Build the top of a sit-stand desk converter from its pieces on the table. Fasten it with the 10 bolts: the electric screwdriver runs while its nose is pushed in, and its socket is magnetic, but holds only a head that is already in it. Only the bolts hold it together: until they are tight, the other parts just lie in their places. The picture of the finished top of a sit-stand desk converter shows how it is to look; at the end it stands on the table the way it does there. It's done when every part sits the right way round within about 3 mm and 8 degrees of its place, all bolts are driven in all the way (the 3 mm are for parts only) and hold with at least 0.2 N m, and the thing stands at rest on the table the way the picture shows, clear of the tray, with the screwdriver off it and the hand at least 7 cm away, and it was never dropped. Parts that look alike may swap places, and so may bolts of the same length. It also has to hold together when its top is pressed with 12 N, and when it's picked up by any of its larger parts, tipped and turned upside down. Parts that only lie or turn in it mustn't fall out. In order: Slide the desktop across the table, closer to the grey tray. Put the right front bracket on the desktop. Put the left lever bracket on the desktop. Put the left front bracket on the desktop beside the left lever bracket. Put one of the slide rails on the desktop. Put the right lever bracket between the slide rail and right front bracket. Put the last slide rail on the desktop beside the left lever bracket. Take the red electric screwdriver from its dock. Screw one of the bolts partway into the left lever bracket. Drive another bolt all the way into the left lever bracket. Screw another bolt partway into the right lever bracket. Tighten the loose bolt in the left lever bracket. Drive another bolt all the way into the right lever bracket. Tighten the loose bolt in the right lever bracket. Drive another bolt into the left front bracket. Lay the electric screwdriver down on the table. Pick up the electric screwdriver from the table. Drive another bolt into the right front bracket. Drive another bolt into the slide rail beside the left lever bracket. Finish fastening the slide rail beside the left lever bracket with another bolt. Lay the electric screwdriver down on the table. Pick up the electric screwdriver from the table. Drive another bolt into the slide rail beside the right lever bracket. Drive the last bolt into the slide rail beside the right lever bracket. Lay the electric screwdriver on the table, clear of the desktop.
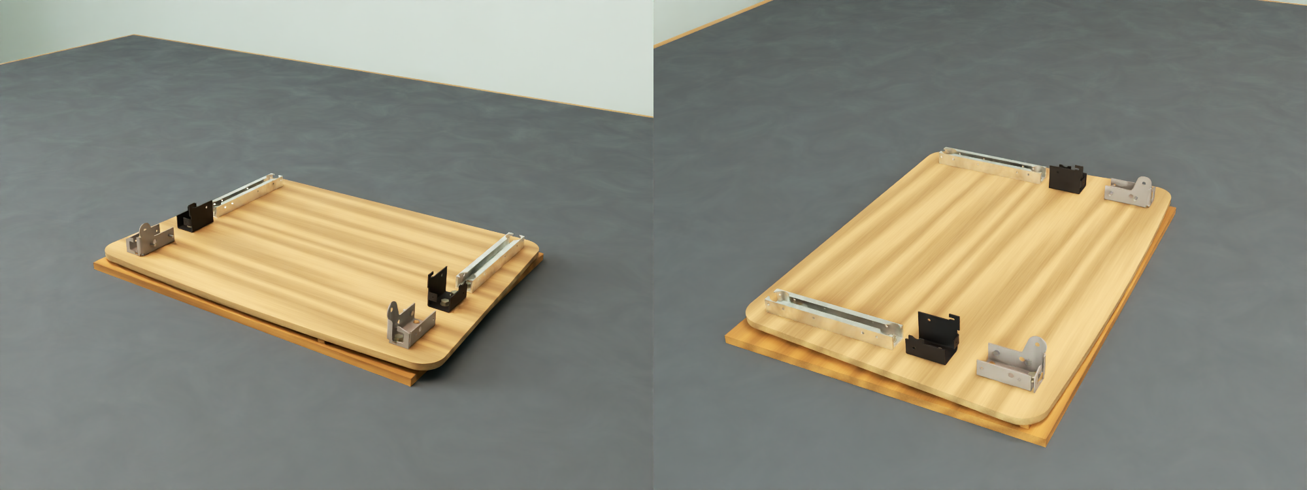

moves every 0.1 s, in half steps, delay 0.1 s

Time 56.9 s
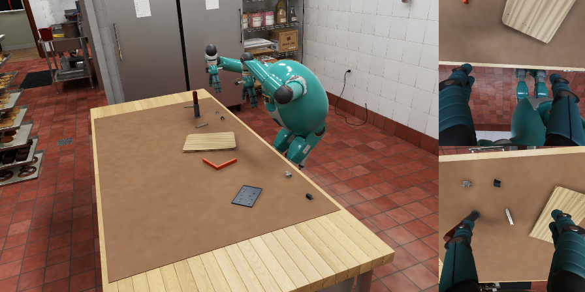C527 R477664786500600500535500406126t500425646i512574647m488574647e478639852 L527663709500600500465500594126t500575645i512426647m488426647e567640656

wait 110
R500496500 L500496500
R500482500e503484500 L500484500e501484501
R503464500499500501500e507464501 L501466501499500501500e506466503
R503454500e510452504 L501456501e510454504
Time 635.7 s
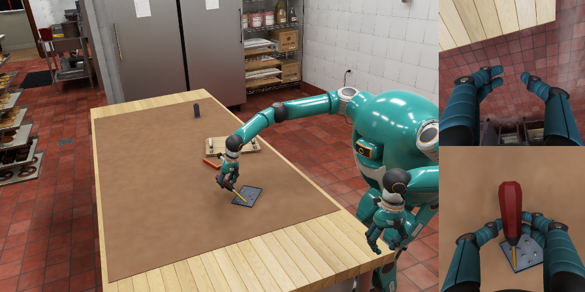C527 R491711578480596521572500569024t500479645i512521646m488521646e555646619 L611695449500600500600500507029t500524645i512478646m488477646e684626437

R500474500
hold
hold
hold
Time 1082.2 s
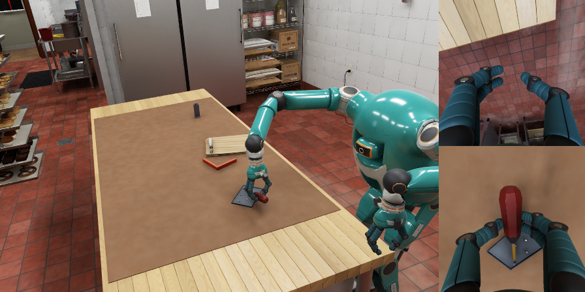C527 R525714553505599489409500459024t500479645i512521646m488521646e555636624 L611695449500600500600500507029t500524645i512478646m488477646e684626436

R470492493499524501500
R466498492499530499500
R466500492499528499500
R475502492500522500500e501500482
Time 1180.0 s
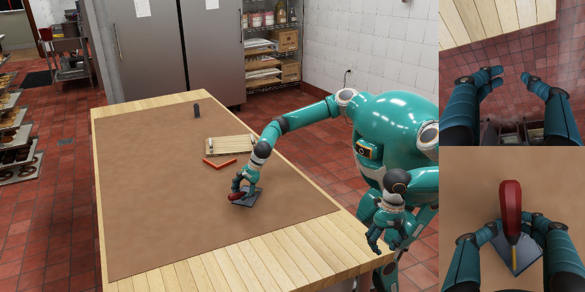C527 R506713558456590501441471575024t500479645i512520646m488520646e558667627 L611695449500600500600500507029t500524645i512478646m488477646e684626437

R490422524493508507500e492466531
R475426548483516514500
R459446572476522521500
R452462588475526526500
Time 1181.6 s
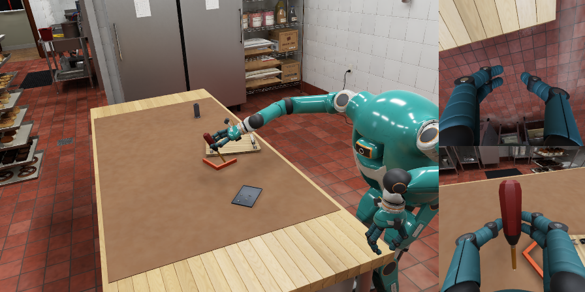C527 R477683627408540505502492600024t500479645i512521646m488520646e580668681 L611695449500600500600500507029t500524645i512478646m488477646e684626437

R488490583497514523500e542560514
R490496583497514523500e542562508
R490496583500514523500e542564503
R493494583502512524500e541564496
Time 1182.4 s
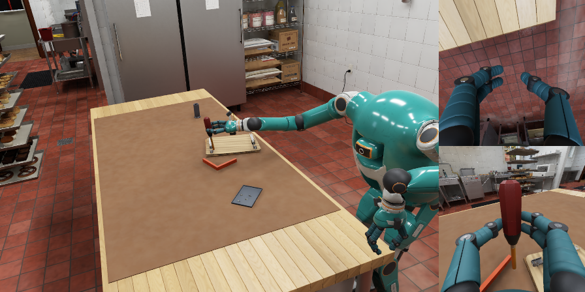C527 R473680664403508523523498597024t500479645i512520646m488520646e597695679 L611695449500600500600500507029t500524645i512478646m488477646e684626437

R503504559503510517500e521550462
R502510541501506513500
R502518521
R501512507500502503500
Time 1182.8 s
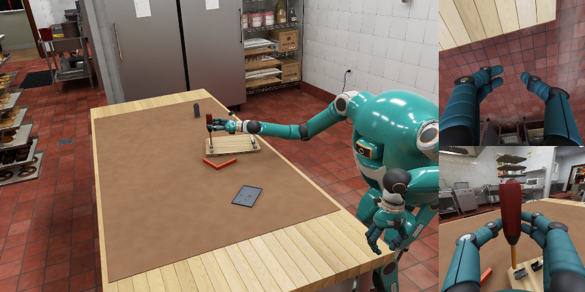C527 R473682675404497528528499596024t500479645i512520646m488520646e601702673 L611695449500600500600500507029t500524645i512478646m488477646e684626437

hold
hold
hold
hold
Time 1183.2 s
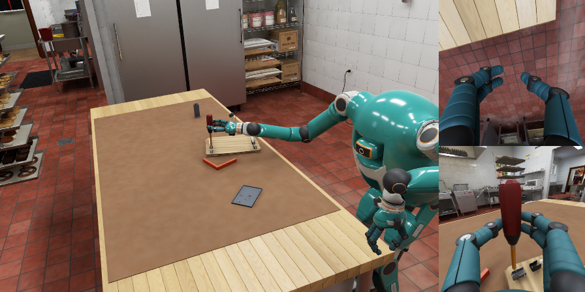C527 R473683676404496529529500596024t500479645i512520646m488520646e601703672 L611695449500600500600500507029t500524645i512478646m488477646e684626437

hold
hold
hold
hold
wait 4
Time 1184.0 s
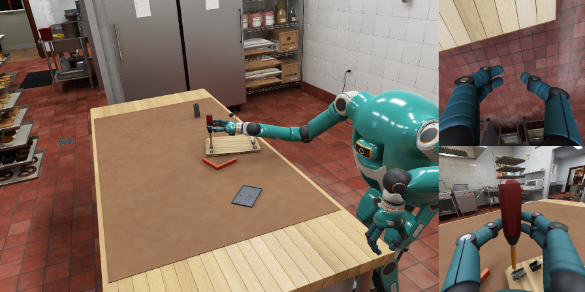C527 R473683676404496529529500596024t500479645i512520646m488520646e601703672 L611695449500600500600500507029t500524645i512478646m488477646e684626437

hold
hold
hold
hold
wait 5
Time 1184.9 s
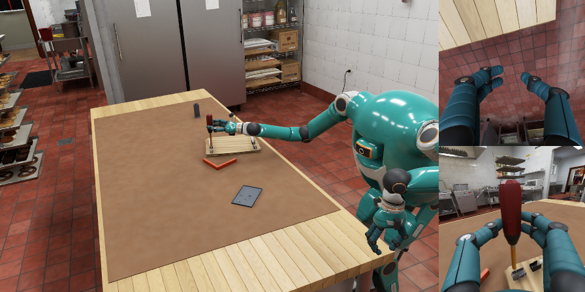C527 R473683676404496529529500596024t500479645i512520646m488520646e601703672 L611695449500600500600500507029t500524645i512478646m488477646e684626437

hold
hold
hold
hold
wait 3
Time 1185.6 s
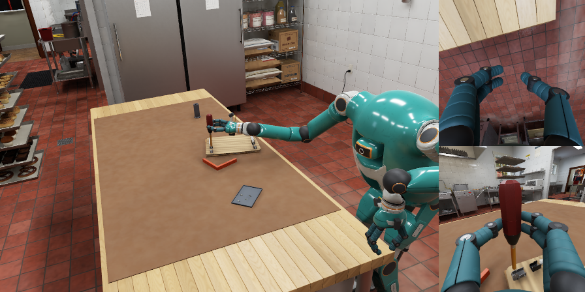C527 R473683676404496529529500596024t500479645i512520646m488520646e601703672 L611695449500600500600500507029t500524645i512478646m488477646e684626437

hold
hold
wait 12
R500504500
R499512501500500497500
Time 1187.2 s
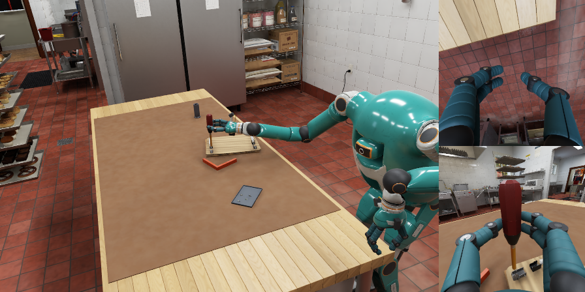C527 R473683676404496529529500596024t500479645i512520646m488520646e601704672 L611695449500600500600500507029t500524645i512478646m488477646e684626437

R499518501
R499524501e504516482
R500524500
R501518499e503518477
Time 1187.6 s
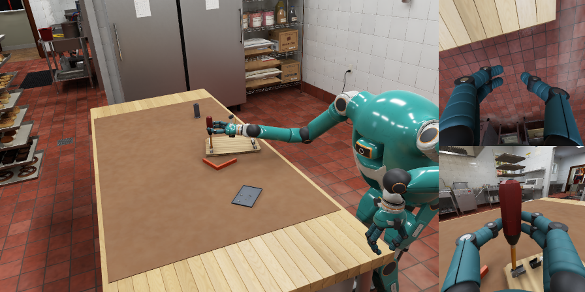C527 R473688676404498529529499596024t500479645i512520646m488520646e601706669 L611695449500600500600500507029t500524645i512478646m488477646e684626437

R500508500
R500504500
hold
hold
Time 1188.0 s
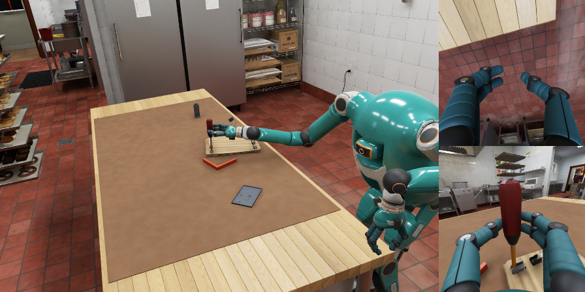C527 R473690676404497529529499596024t500479645i512520646m488520646e602708667 L611695449500600500600500507029t500524645i512478646m488477646e684626437

hold
hold
hold
hold
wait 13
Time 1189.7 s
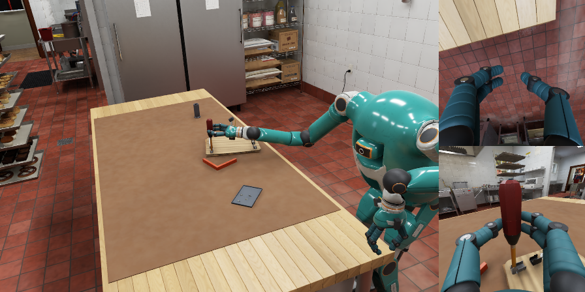C527 R473690676404498529529499596024t500479645i512520646m488520646e602708667 L611695449500600500600500507029t500524645i512478646m488477646e684626437

hold
hold
R501500499
R503500497
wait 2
R500502500
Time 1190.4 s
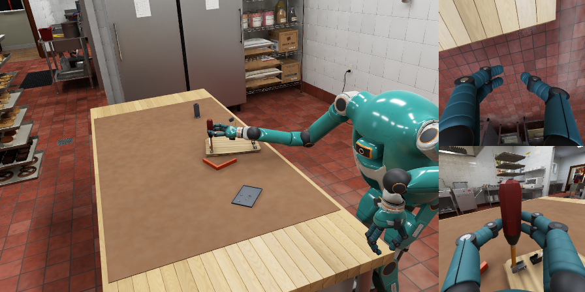C527 R473690676404498529529499596024t500479645i512520646m488520646e602708667 L611695449500600500600500507029t500524645i512478646m488477646e684626437

hold
R501502499
R501502499
hold
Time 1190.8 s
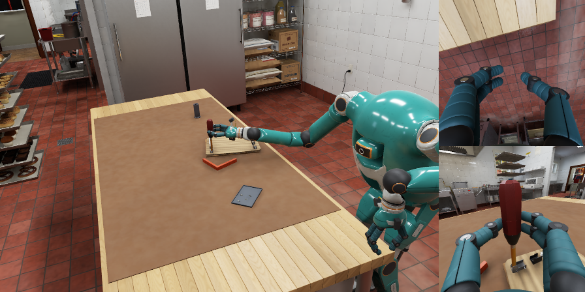C527 R473691676404497529529499596024t500479645i512520646m488520646e602708666 L611695449500600500600500507029t500524645i512478646m488477646e684626437

R501502501
R501502501
R500504500
R500502500
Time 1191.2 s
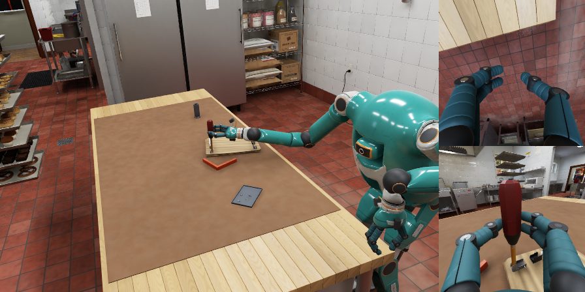C527 R474691676404497529529499596024t500479645i512520646m488520646e602709666 L611695449500600500600500507029t500524645i512478646m488477646e684626437

R500502500
hold
R500502500
R500502500
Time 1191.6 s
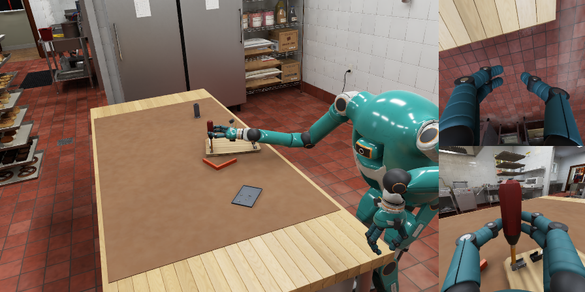C527 R474692676404497529529499596024t500479645i512520646m488520646e602709666 L611695449500600500600500507029t500524645i512478646m488477646e684626437

hold
R500498500
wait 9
R500500500t500526488i500479492m500478491
R500502500t500527487i500478491m500477491
R500504500
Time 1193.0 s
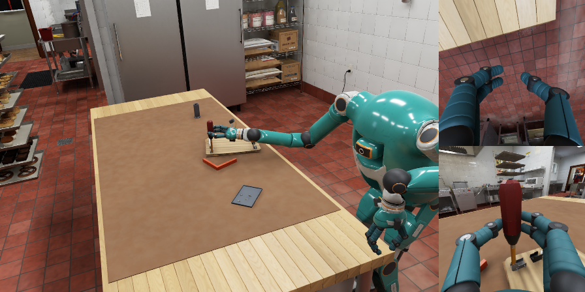C527 R473692676404497529529499596024t500479645i512520646m488520646e602709665 L611695449500600500600500507029t500524645i512478646m488477646e684626437

R500506500
R500508500
hold
R501508501
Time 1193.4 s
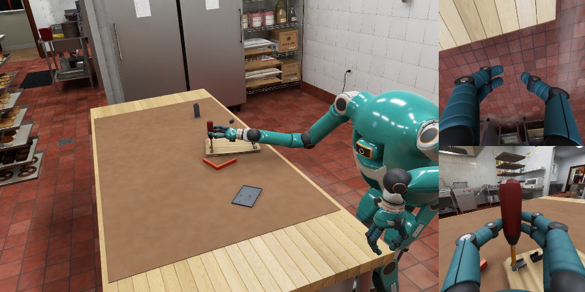C527 R473692676404497529529499596024t500479645i512520646m488520646e602709665 L611695449500600500600500507029t500524645i512478646m488477646e684626437

hold
hold
hold
R500508500
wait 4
R500510500
hold
R500510503
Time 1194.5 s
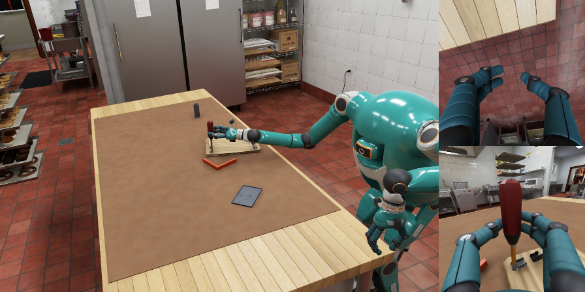C527 R474693676404497529529499596024t500479645i512520646m488520646e603710665 L611695449500600500600500507029t500524645i512478646m488477646e684626437

hold
hold
R500510500
hold
hold
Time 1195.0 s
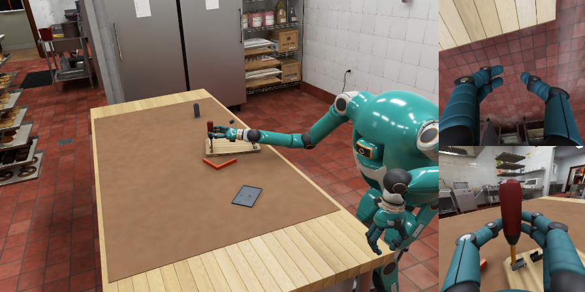C527 R474693676404497529529499596024t500479645i512520646m488520646e603710665 L611695449500600500600500507029t500524645i512478646m488477646e684626437

hold
R500512500
hold
hold
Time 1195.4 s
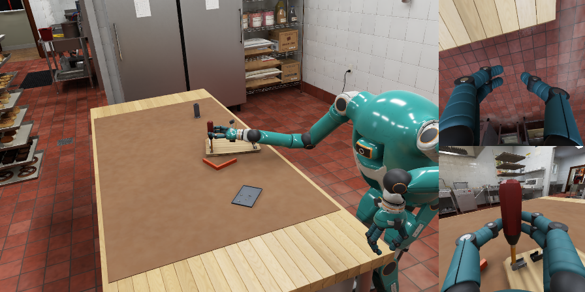C527 R474693676404497529529499596024t500479645i512520646m488520646e603710664 L611695449500600500600500507029t500524645i512478646m488477646e684626437

hold
hold
hold
R501512501
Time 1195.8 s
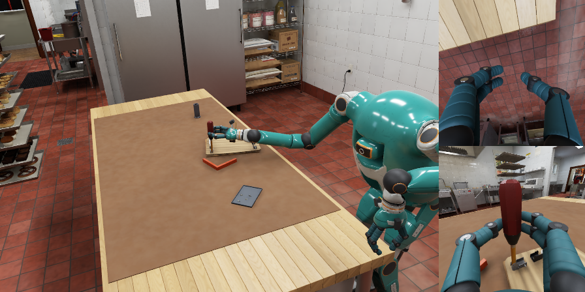C527 R474693676404497529529499596024t500479645i512520646m488520646e603710664 L611695449500600500600500507029t500524645i512478646m488477646e684626437

hold
hold
hold
R499512501
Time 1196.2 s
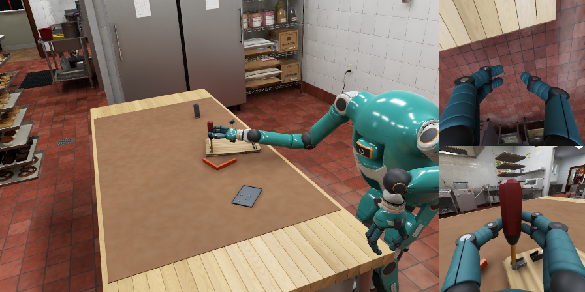C527 R474693676404497529529499596024t500479645i512520646m488520646e603710664 L611695449500600500600500507029t500524645i512478646m488477646e684626437

hold
R500512500
hold
hold
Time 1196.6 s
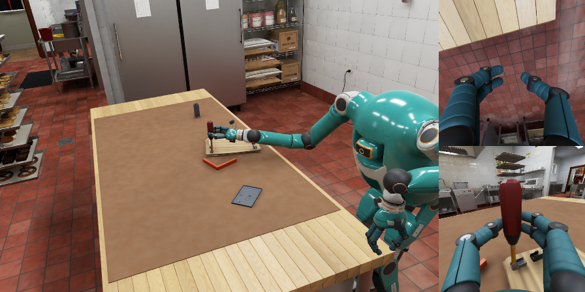C527 R474693676404496529529499596024t500479645i512520646m488520646e603710664 L611695449500600500600500507029t500524645i512478646m488477646e684626437

R501514501
hold
hold
R500514500
